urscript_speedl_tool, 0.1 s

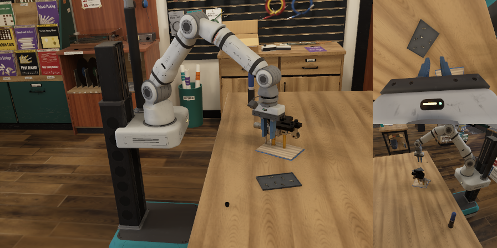R 267 582 1278, 1 100 0, -72 0 70, 25. Base. Camera 758, -3 38 93, 100 7 0

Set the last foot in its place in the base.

speedl(in_tool([0.220, -0.011, 0.063, 0.00, 0.00, 0.00]), a=5)
rq_move(197)
set_base([0.000, 0.000, 0.00])
